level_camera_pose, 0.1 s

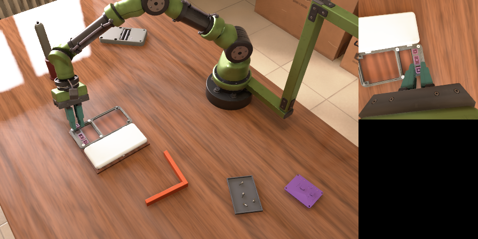R -320 856 720, 7 93 -37, -80 -17 -58, 16. Camera 912, 0 76 65, 100 0 0
R420714430507593463420483442016

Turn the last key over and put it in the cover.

R420715430507593463420483442012
